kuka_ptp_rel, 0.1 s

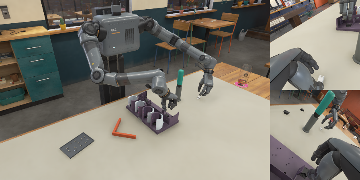R joints 39 14 -36 80 63 -77 -50, 558 40 79, 0 0 -100, -7 100 0, 23, tips 17 27 123, 25 66 125, 6 66 125, -13 40 67. L joints 7 59 -14 90 89 -58 -23, 521 385 51, -18 -24 -95, -88 47 5, 32, tips 17 -21 124, 26 -70 125, 6 -69 125, -13 -41 67. Torso joints 678. Base. Camera 1192 -603 731, -72 47 -51, 55 84 -1

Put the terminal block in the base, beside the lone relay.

R: PTP_REL {A1 -0.02, A2 0.01, A3 0.00, A4 0.05, A5 -0.01, A6 -0.01, A7 0.02}
R: GRIP(23.2)
L: PTP_REL {A1 2.64, A2 -0.69, A3 -0.83, A4 -2.82, A5 1.69, A6 -3.92, A7 -7.31}
L: GRIP(21.6)
L: SET_thumb({thumb_x 0.0, thumb_y -11.0, thumb_z -1.0})
L: SET_index({index_x -1.0, index_y 3.2, index_z -1.0})
L: SET_middle({middle_x 0.0, middle_y 3.0, middle_z -1.0})
L: SET_ring({ring_x 0.2, ring_y 0.0, ring_z -1.5})
